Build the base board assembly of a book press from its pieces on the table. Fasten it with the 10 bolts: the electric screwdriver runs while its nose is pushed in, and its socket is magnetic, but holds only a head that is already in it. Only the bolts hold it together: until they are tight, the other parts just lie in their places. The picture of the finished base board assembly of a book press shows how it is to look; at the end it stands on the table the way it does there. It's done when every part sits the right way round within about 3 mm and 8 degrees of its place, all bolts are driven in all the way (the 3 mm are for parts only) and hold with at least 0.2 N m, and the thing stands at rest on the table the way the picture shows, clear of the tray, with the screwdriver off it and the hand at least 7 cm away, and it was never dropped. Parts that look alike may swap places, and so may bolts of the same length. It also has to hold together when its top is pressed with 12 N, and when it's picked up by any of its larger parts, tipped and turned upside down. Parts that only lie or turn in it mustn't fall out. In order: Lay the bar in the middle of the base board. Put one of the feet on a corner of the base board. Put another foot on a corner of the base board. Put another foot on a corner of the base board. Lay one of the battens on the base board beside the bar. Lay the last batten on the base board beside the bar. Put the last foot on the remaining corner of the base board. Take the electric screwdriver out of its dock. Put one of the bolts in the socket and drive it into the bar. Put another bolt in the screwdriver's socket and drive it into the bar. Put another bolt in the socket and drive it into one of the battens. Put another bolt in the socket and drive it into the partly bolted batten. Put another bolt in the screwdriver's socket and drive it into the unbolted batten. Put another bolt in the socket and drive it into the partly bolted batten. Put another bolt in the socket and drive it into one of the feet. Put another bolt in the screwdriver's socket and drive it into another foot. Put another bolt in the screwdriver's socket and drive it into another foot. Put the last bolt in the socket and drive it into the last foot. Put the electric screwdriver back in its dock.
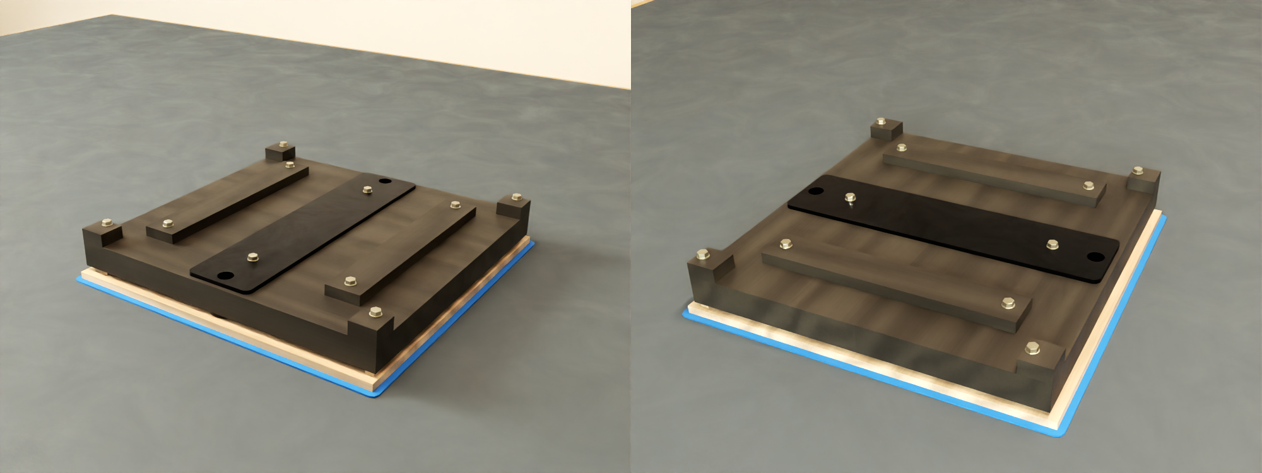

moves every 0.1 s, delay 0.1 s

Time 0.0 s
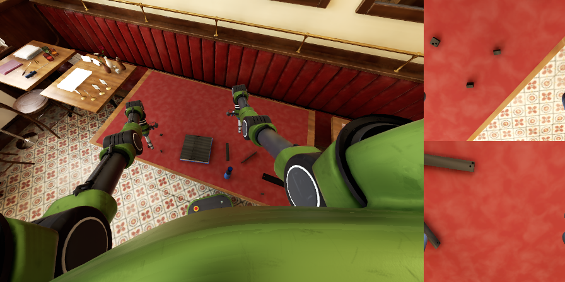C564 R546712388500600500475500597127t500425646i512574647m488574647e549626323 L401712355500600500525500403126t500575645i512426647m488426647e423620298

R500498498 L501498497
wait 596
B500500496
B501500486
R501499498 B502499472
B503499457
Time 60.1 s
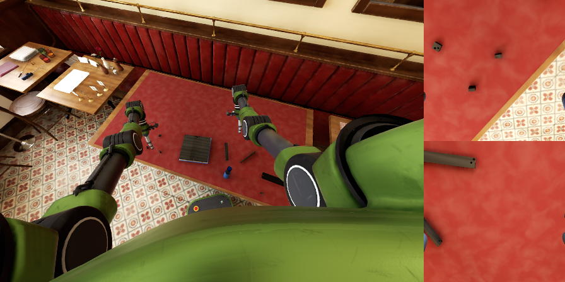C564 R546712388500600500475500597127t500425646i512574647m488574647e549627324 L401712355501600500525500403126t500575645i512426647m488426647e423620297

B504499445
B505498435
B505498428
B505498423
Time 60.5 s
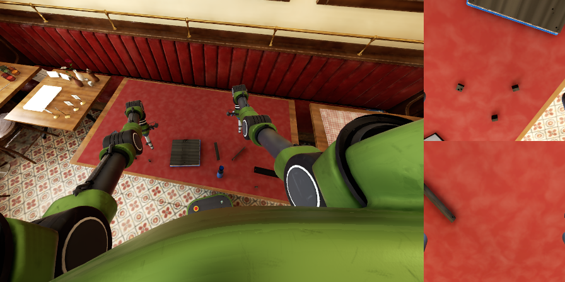C564 R546712388500600500475500597127t500425646i512574647m488574647e547626324 L401712355501600500525500403126t500575645i512426647m488426647e422620295

B505498421
B505498422
B505498427
B505498434
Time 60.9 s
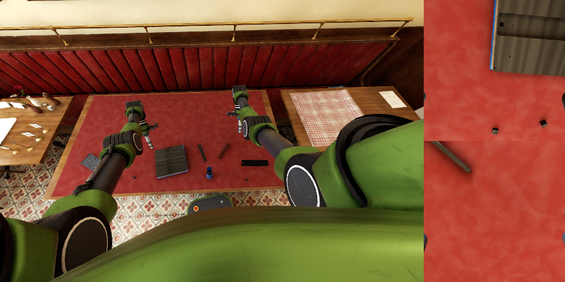C564 R546712388500600500475500597127t500425646i512574647m488574647e546627324 L401712355500600500525500403126t500575645i512426647m488426647e421620295

B504498444
B503499456
B502500470
B501500484
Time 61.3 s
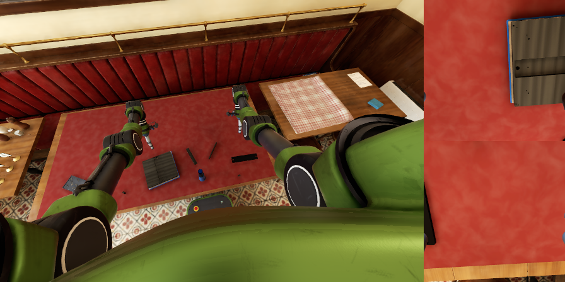C564 R546712388500600500475500597127t500425646i512574647m488574647e548626323 L401712355500600500525500403126t500575645i512426647m488426647e422620296

hold
hold
hold
hold
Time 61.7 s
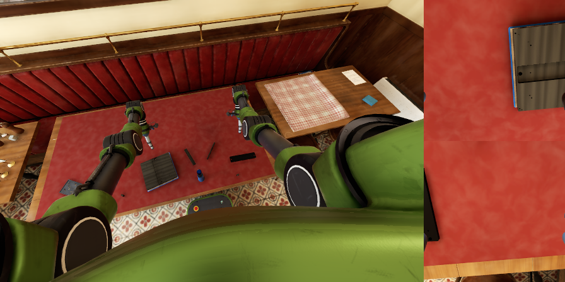C564 R546712388500600500475500597127t500425646i512574647m488574647e549626324 L401712355500600500525500403126t500575645i512426647m488426647e423620298

hold
hold
hold
hold
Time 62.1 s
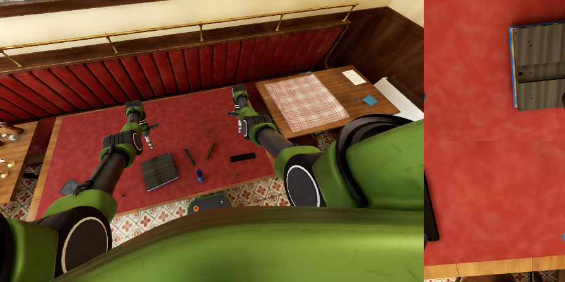C564 R546712388500600500475500597127t500425646i512574647m488574647e549626323 L401712355500600500525500403126t500575645i512426647m488426647e423620298

hold
hold
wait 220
R500501498e499498504 L501500497e499498503
R500508498e499505504 L501507497e499504503
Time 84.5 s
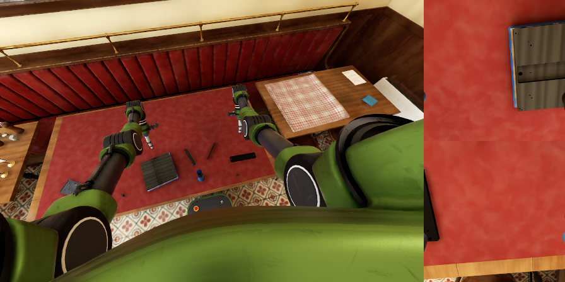C564 R546712388500600500475500597127t500425646i512574647m488574647e549626324 L401712355500600500525500403126t500575645i512426647m488426647e423620298

R500517498e499514504 L501517497e499514503
R500525498e500523504 L501525497e499523503
R500529498e500528503 L501529498e499527503
R500527498e500526503 L500527498e499525503
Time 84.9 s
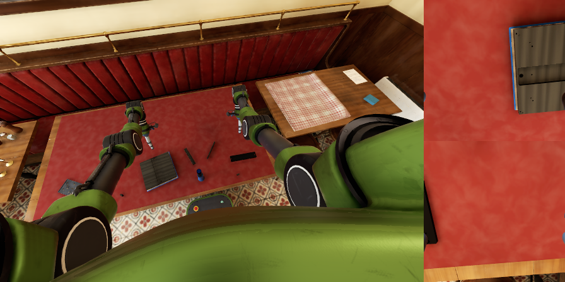C564 R546712388500600500475500597127t500425646i512574647m488574647e549627324 L401712355500600500525500403126t500575645i512426647m488426647e423621298

R500520498e500518503 L500519498e499518503
R501510498
hold
L501499496
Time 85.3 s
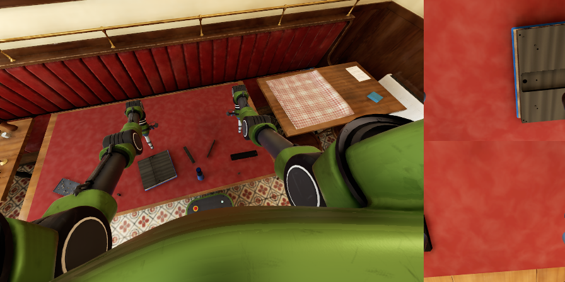C564 R546712388500600500475500597127t500425646i512574647m488574647e549626323 L401712355500600500525500403126t500575645i512426647m488426647e423620298

hold
R500499498
hold
hold
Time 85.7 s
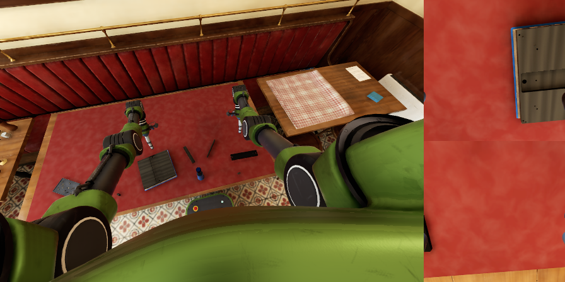C564 R546712388500600500475500597127t500425646i512574647m488574647e549627324 L401712355500600500525500403126t500575645i512426647m488426647e423620298

hold
hold
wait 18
R502502495t500506500i500494500m500494500
R505509489t500512500i500488500m500488500
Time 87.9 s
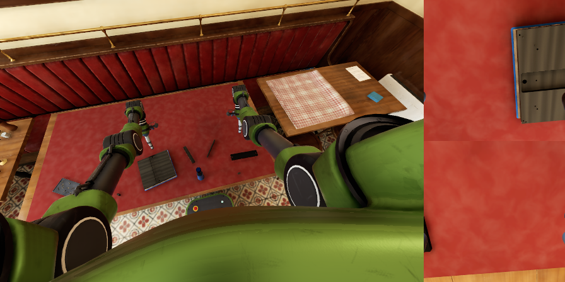C564 R546712388500600500475500597127t500425646i512574647m488574647e549626324 L401712355500600500525500403126t500575645i512426647m488426647e423620298

R509519481501501500500i500489500m500489500
R514529471t500511499i500490499m500490499
R518536463t500511500i500489500m500489500
R519539457501501500500t500511500i500489500m500489500
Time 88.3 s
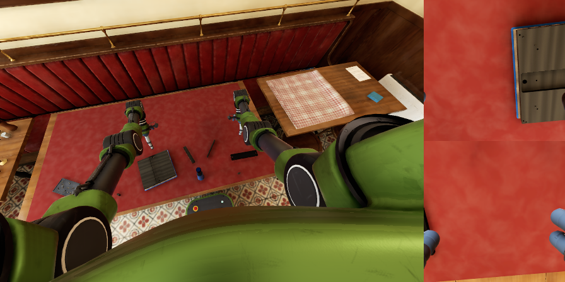C564 R549718383500600500476500597103t500439646i512559647m488559647e551631319 L401712355500600500525500403126t500575645i512426647m488426647e423620298

R519539454501502500500t500512500i500488500m500488500
R518538451t500511498i500489498m500489498
R517536449502502500500t500511494i500489494m500489494
R517534446t500512488i500488488m500488488
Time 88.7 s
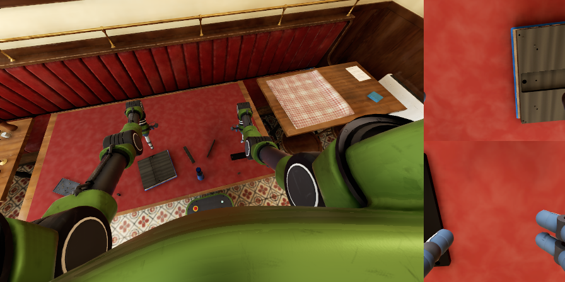C564 R555732367500600501478499598071t500455644i512543645m488543645e554643303 L401712355500600500525500403126t500575645i512426647m488426647e423620298

R515531445t500509497i500495500m500495500
R514528444501501500500t500517496i500488498m500488498
R512524447t500525491i500481495m500481495
R510519454501501500500t500527486i500477489m500477489
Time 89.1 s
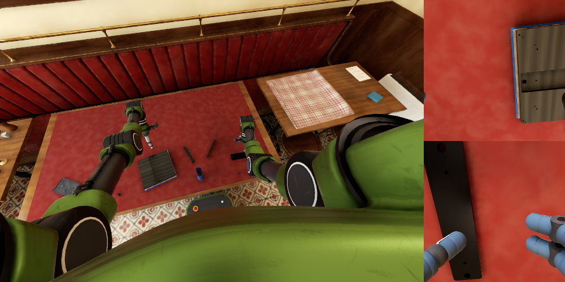C564 R560740353500600503479497598047t500469638i512533641m488533641e556649291 L401712355500600500525500403126t500575645i512426647m488426647e423620298

R507513465t500517490i500485492m500485492
R504507479t500483498i500511495m500511495
R502503489500501500500t500476505i500518501m500518501
Rt500478505
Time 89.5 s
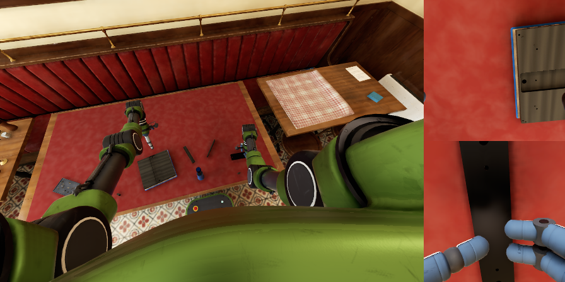C564 R562745343500600503480497598034t500475629i512526632m488526632e556653279 L401712356500600500525500403126t500575645i512426647m488426647e423620299

hold
hold
hold
hold
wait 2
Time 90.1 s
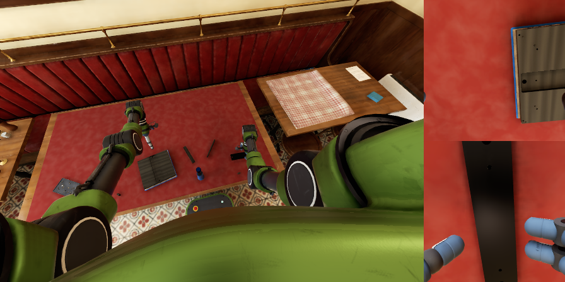C564 R562745342500600503480497598052t500465632i512534633m488534633e556653279 L401712355500600500525500403126t500575645i512426647m488426647e423620298

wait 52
R502506500
R505517502500499501500
R507525502
R507527502
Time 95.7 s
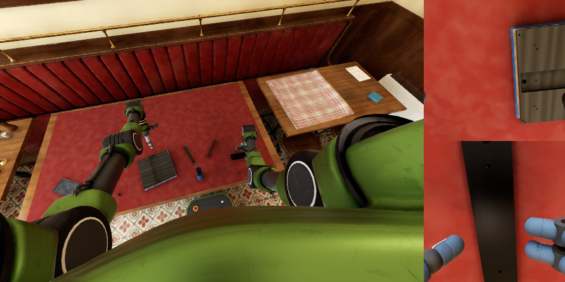C564 R563746343500600503480497598052t500465632i512534633m488534633e556653280 L401712355500600500525500403126t500575645i512426647m488426647e423620298

R505523501
R503518500
R501513499
R500509499
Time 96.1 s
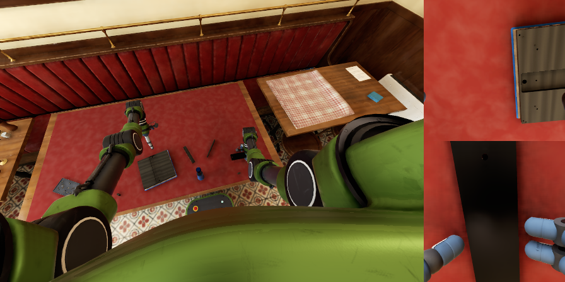C564 R564754343499600503479497598052t500465632i512534633m488534633e557651286 L401712355500600500525500403126t500575645i512426647m488426647e423620298

R500506499
Rt500501499i500499499m500499499
Rt500505498i500495497m500495497
L501499499
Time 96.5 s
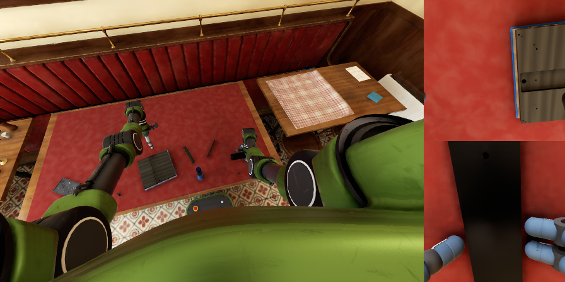C564 R565756344499600502479498598051t500466631i512533633m488533633e558650289 L401712356500600500525500403126t500575645i512426647m488426647e423620299

Rt500505499i500496498m500496498
Rt500505500i500502500m500502500
hold
Rt500504499i500496499m500496499
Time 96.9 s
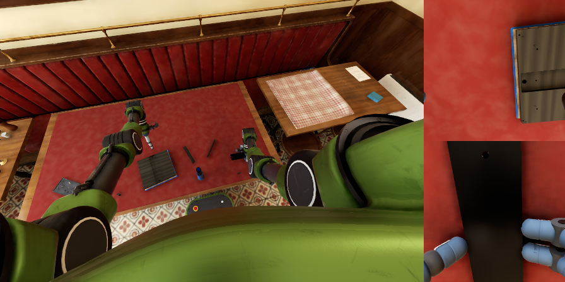C564 R565757344499600502479498598045t500469629i512531631m488531631e557650289 L401712356500600500525500403126t500575645i512426647m488426647e423619299

Rt500512495i500488496m500488496
Rt500520489i500481493m500481493
Rt500521488i500482492m500482492
Rt500521489i500482493m500482493
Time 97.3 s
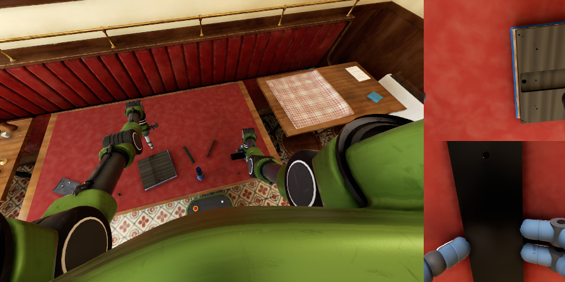C564 R565757344499600502479497598041t500471628i512529630m488529630e557650289 L401712356500600500525500403126t500575645i512426647m488426647e423619299

hold
Rt500516493
Rt500517492
Ri500483494
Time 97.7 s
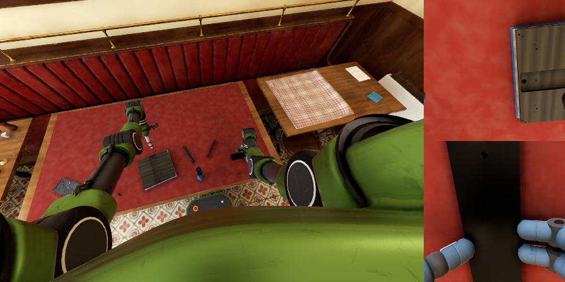C564 R565756344499600503479497598036t500475625i512527629m488527629e558650289 L401712356500600500525500403126t500575645i512426647m488426647e423620299

R500502499t500518492
hold
R500501498m500484494
hold
R500501498
R500500498
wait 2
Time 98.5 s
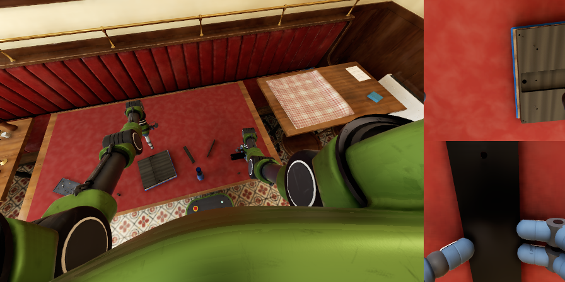C564 R565756344499600503479497598035t500475626i512527630m488527630e557650288 L401712355500600500525500403126t500575645i512426647m488426647e423620299

R500500498
R500499498
hold
hold
R500498499
hold
hold
R500497499t500518490
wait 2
R500496499
hold
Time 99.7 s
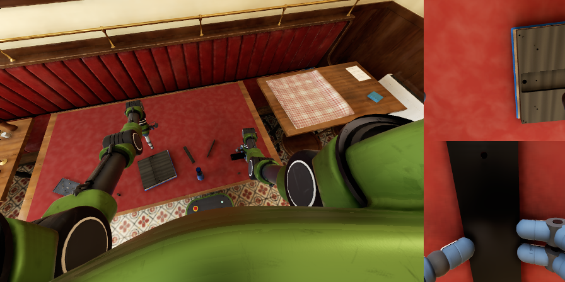C564 R564756343499600503479497598035t500475627i512527631m488527630e557651287 L401712355500600500525500403126t500575645i512426647m488426647e423620298

hold
R500496499
R500495499
hold
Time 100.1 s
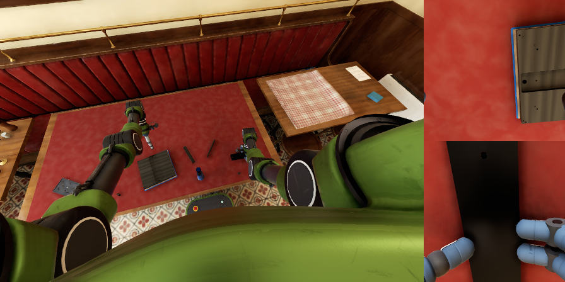C564 R564756343499600503479497598035t500475627i512526631m488526630e557651287 L401712355500600500525500403126t500575645i512426647m488426647e423620298

R500495499
R500493499
R500493499
hold
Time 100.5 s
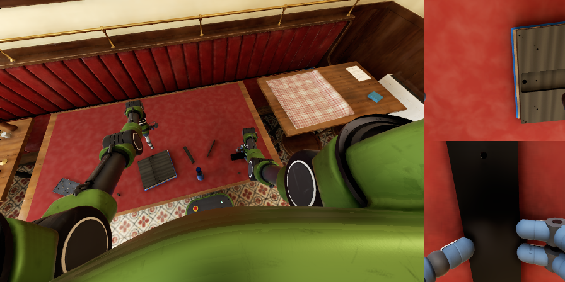C564 R564755343499600503479497598035t500475627i512526631m488526630e557651286 L401712355500600500525500403126t500575645i512426647m488426647e423620298

hold
hold
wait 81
R498495500501501500500
R492489502501505500500
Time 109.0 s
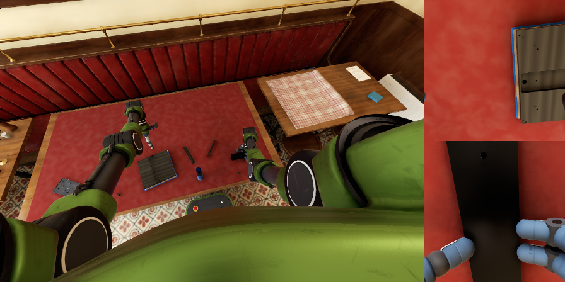C564 R564754343499600503480497598035t500475627i512526631m488526630e557651285 L401712355500600500525500403126t500575645i512426647m488426647e423620298

R485484505502510499500
R476480508502516499500
R470480511503520498500
R466480513503523499500
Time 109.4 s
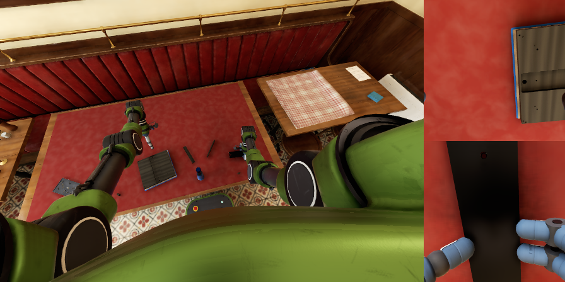C564 R560750345500600505490495599035t500475627i512526631m488526630e556652284 L401712355500600500525500403126t500575645i512426647m488426647e423620298

R465480514504524499500
R464480514504524499500
R464481514504524499500
R463481514504524499500
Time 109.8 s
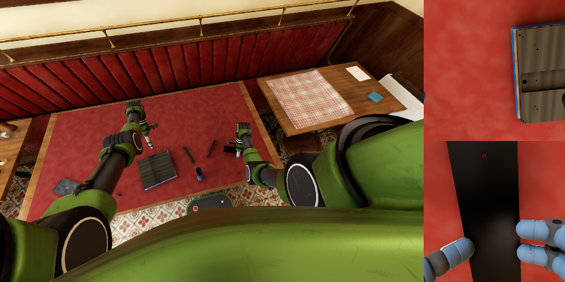C564 R548744350504600509519490598035t500475627i512526631m488526630e554652283 L401712355500600500525500403126t500575645i512426647m488426647e423620298

R463482514504524499500
R463482514504524499500
R463482514504524499500
R463482514504524499500
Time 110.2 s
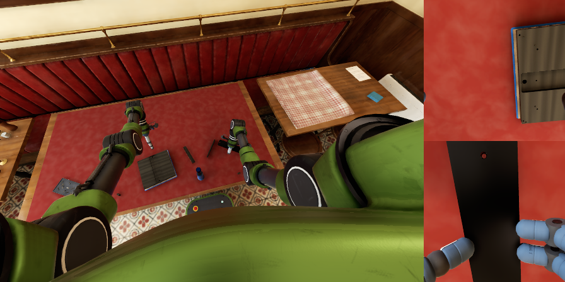C564 R538740354508599511540486591035t500475627i512526631m488526630e552652283 L401712355500600500525500403126t500575645i512426647m488426647e423620298

R463482514504524499500
R463481515504524499500
R463481514504524499500
R463481514504524499500
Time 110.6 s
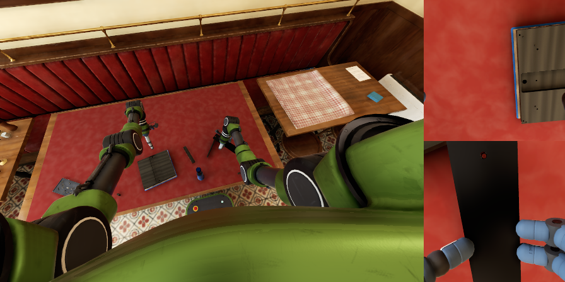C564 R527735359513598512562482577035t500475627i512526631m488526630e549652284 L401712355500600500525500403126t500575645i512426647m488426647e423620298

R464481514504525499500
R463481515504524499500
R465482514504523500500
R469484512503520500500
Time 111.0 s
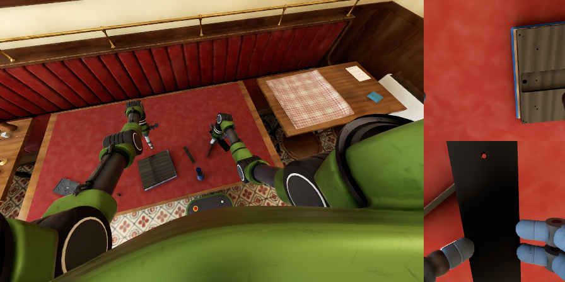C564 R515730363518598512579478557035t500474627i512526631m488526630e546651286 L401712355500600500525500403126t500575645i512426647m488426647e423620298

R475487509503516500500
R484490505502510500500
R492494502
R497496500
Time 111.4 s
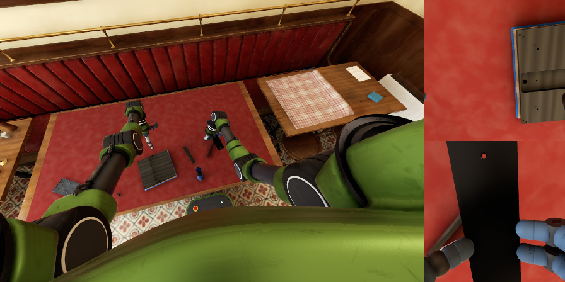C564 R508727366521597512587476543035t500474627i512526631m488526630e543649288 L401712355500600500525500403126t500575645i512426647m488426647e423620298

hold
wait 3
B500501500
B500505500
B500511500
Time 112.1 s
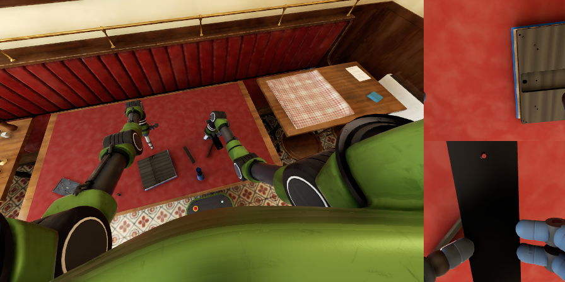C564 R507727366520597512588477542035t500474627i512526631m488526630e542649288 L401712355500600500525500403126t500575645i512426647m488426647e423620298

B500519500
B500525500
B500532500
B500537500
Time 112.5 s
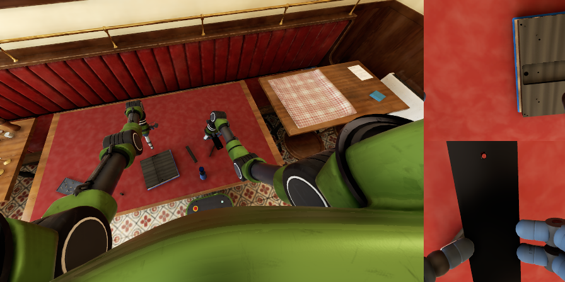C564 R507727366520597512588477542035t500474627i512526631m488526630e540649288 L400712355500600500525500403126t500575645i512426647m488426647e420620297

B500543500
B500548500
B501553500
B501558500
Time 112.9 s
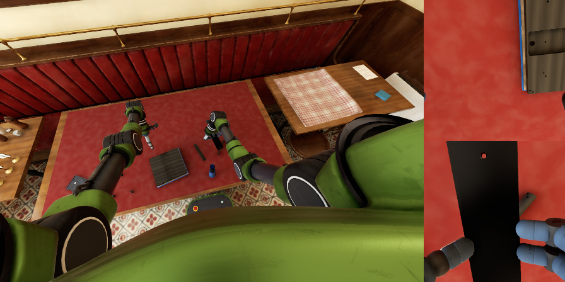C564 R507727366520597512588477542035t500474627i512526631m488526630e542649288 L401712355500600500525500403126t500575645i512426647m488426647e423620298

B500562501
B500565501
B500567500
B501569500
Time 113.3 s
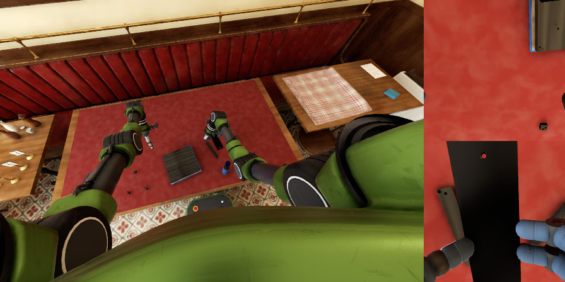C564 R507727366520597512588477542035t500474627i512526631m488526630e542649288 L401712355500600500525500403126t500575645i512426647m488426647e423620298

B500571500
B500572500
B500573500
B501572500
